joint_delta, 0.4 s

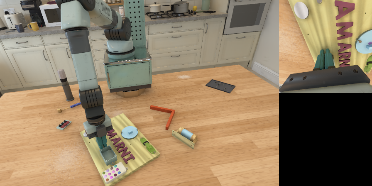R joints 23 56 9 108 -30 12 -14, 459 -152 34, 11 0 -99, -41 91 -5, 6. Camera 945 -31 575, -84 8 -54, 13 99 -7

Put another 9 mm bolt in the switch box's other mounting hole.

R495500497502501497503494
